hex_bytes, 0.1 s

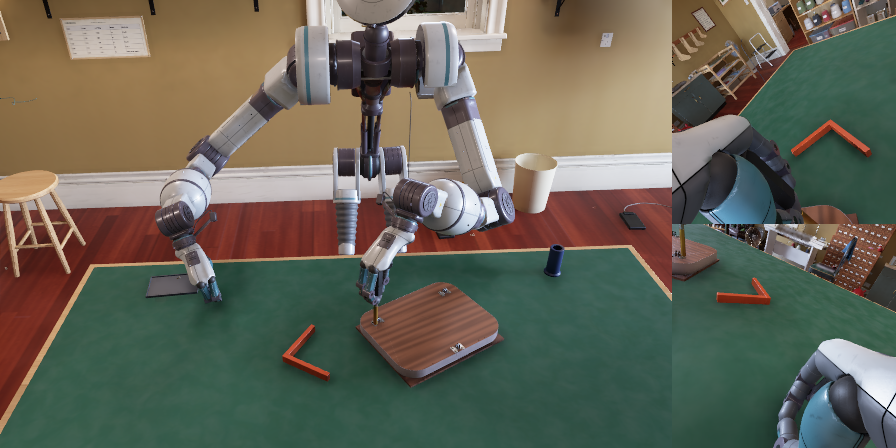R -366 1023 1244, 22 97 9, 29 2 -96, 0, tips 25 49 133, 28 64 136, 9 55 84. L 78 886 1088, -3 100 -3, 62 4 78, 22, tips 25 -38 153, 34 -82 154, 9 -80 154. Base. Camera 1795, -1 53 85, 100 3 0

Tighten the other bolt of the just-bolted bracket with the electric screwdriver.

800800800800800800FFF8008008008008008008008008008007FF807800800800F0A800800800800800800800800800800800800
